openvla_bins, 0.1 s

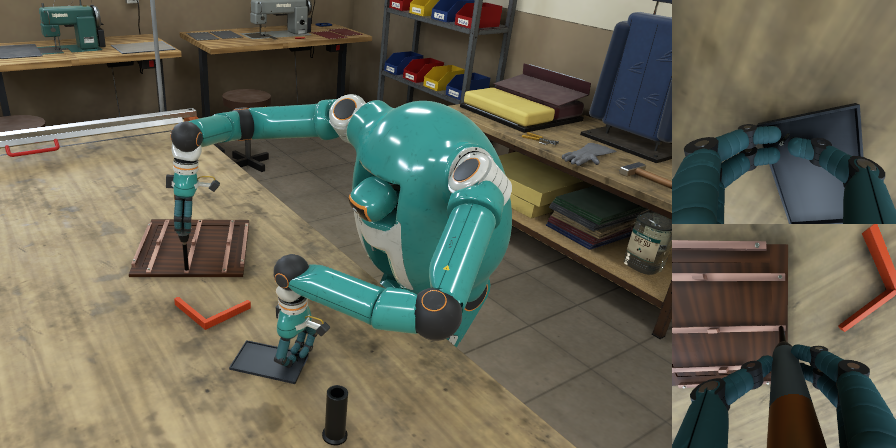R -386 3 1549, -13 90 41, 12 42 -90, 19, tips 0 -19 143, 12 16 145, -12 19 145. L -88 295 1334, 0 85 53, -53 45 -72, 6, tips 0 12 129, 12 -11 130, -12 -11 130. Base. Camera 890, 5 -88 -47

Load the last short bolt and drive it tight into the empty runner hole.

128 128 128 128 128 128 8 128 128 128 128 128 128 128 128 128 128 128 128 128 128 128 0 128 128 128 128 128 128 128 128 128 128 128 128
